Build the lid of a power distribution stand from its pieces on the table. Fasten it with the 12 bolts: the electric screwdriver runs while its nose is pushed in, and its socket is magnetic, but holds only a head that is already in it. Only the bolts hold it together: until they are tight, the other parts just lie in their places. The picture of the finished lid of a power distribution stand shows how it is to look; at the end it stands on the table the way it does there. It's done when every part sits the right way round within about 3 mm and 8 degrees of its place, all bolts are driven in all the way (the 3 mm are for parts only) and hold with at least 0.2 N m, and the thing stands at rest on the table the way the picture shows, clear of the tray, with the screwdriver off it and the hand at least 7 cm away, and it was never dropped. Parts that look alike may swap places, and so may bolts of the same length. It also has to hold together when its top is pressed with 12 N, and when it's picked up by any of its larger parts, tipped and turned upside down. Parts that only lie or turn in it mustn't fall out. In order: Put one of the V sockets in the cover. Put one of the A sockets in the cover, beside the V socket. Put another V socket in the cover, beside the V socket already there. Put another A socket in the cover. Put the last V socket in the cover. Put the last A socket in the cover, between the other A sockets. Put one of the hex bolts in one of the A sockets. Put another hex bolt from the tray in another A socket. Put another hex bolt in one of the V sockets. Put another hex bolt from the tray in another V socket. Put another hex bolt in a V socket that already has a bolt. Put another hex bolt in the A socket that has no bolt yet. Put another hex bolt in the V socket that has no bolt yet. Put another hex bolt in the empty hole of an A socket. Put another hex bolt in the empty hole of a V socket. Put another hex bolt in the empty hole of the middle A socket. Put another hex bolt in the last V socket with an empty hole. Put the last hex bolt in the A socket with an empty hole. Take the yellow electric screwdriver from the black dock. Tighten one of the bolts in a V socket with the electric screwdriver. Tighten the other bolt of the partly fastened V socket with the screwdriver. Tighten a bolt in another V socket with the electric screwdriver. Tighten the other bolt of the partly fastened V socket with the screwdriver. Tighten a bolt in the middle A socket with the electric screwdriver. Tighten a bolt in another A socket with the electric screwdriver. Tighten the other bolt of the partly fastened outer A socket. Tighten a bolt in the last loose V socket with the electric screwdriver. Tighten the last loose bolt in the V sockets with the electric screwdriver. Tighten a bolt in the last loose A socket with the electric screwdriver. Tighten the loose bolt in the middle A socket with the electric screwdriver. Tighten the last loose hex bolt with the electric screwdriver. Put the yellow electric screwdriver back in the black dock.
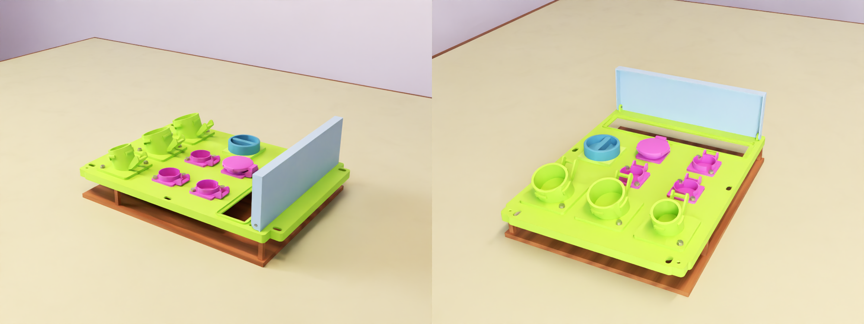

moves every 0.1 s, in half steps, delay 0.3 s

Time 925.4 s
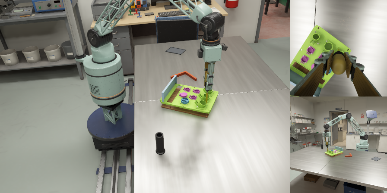C535 R571693543497600500500500400034e491560614

hold
hold
hold
hold
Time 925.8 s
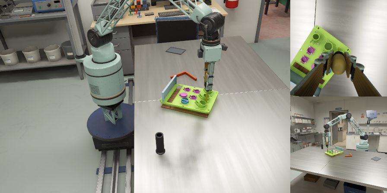C535 R571693543497600500500500400034e491560614

hold
hold
hold
R500508500
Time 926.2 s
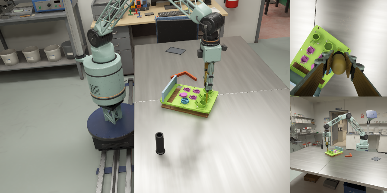C535 R571693543497600501500501400034e490560614

hold
hold
hold
hold
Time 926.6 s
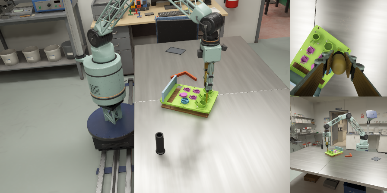C535 R571693543497600501500501400034e490560614

hold
hold
hold
hold
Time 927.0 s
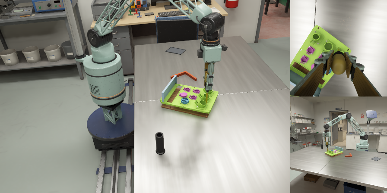C535 R571693543497600500500500400034e491560614

hold
hold
hold
hold
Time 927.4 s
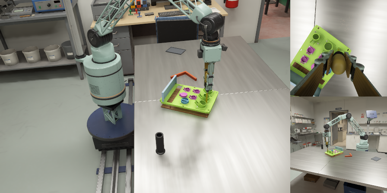C535 R571693543497600501500501400034e491560614

hold
hold
hold
hold
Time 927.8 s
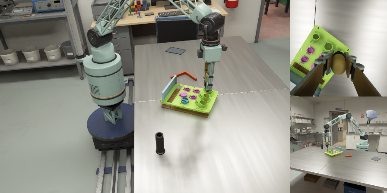C535 R571693543497600500500500400034e491560614

hold
hold
hold
hold
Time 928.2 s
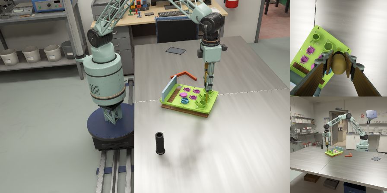C535 R571693543497600501500501400034e491560614

hold
hold
R500506500500502500500
hold
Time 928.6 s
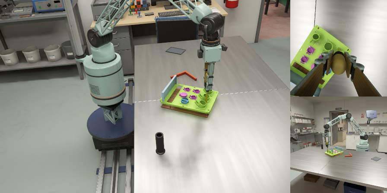C535 R571693543497600500500500400034e491560614

R500502500
R498500501500498500500
R498498501500494500500
R498498501500490500500
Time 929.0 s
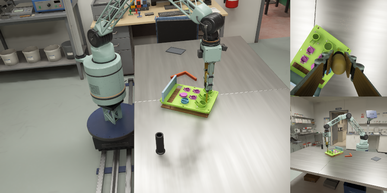C535 R571693543497600500501500400034e491560614

R498496501
R498492501
R498490501
R500488500
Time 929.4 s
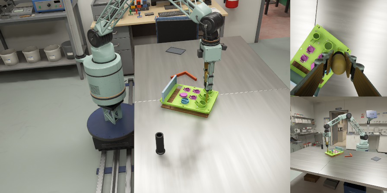C535 R571692543497600500505500400034e490560614

hold
hold
hold
hold
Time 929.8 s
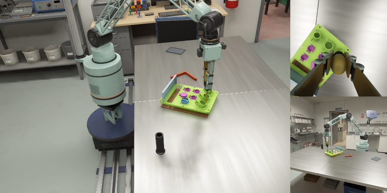C535 R571691543497600500505500400034e490559614

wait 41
R500494500
R503488501
R503474501
R500462500
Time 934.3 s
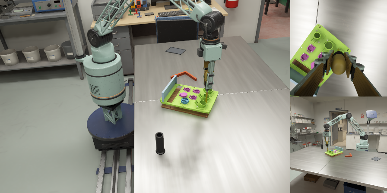C535 R571691543497600500505500400034e490559614

R477444489
R446438477
R431470469
R435520472
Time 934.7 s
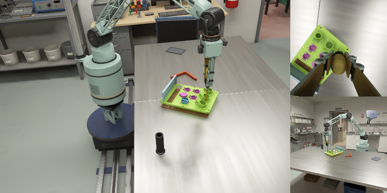C535 R571685543497600500506500400034e489558615

R460548482
R484536495
R502518499
R503516501
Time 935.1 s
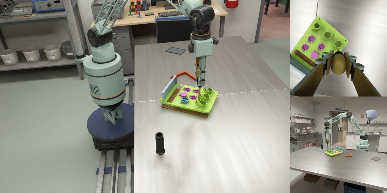C535 R558684537498600501505501400034e481553614

R501512502
R501508502
R501506502
R501504502
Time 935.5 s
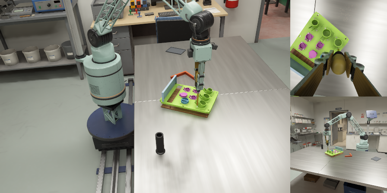C535 R558688537497600500506500400034e482555613

R500504500
R500502500
R500502500
R500500500
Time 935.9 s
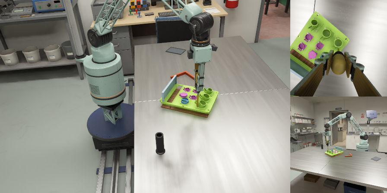C535 R558690537497600500505500400034e482555612

R500500500
R498500501
R499500503
R501500502
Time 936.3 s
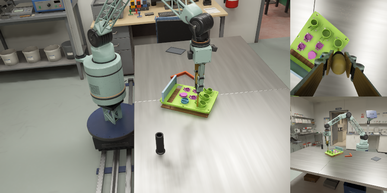C535 R558691537497600500505500400034e482555612

hold
hold
hold
hold
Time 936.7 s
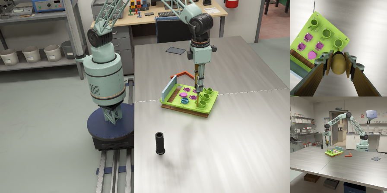C535 R558691537497600500505500400034e482555612

hold
hold
R500500500
R500502500
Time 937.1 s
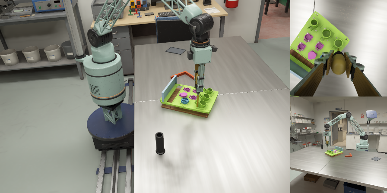C535 R558691537497600500505500400034e483555612

R500506500
R500508500
R500510500
hold
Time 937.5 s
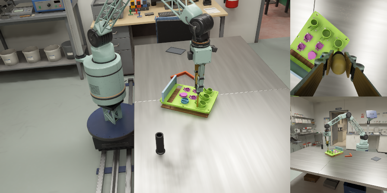C535 R558692537497600500505500400034e483556612

R498508501
R498510501
hold
hold
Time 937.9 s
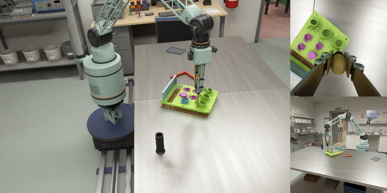C535 R558692537497600500505500400034e483556612

hold
R499510498
hold
hold
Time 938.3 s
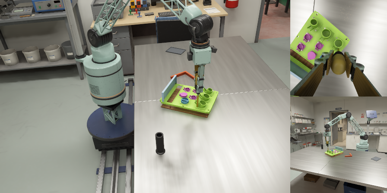C535 R558692537497600500505500400034e483556612

R500508500
hold
hold
hold
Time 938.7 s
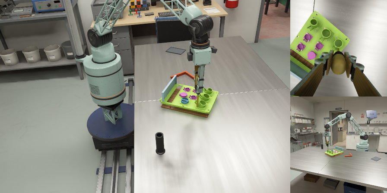C535 R558693537497600500505501400034e483556611

hold
R500508500
R500510500
hold
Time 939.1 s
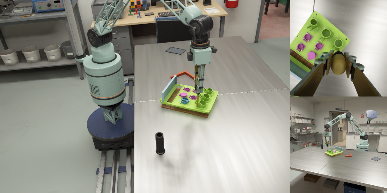C535 R558693537497600500505500400034e483556612

hold
hold
hold
R500508500
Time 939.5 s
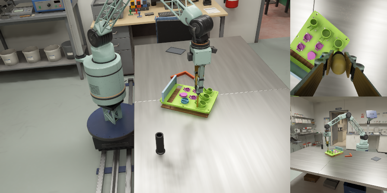C535 R558693537497600500505500400034e483556612

hold
hold
hold
hold
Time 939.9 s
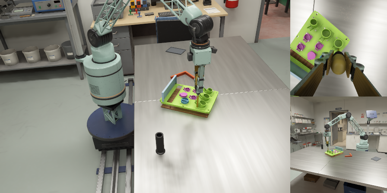C535 R558693537497600500505500400034e483556612

hold
hold
hold
hold
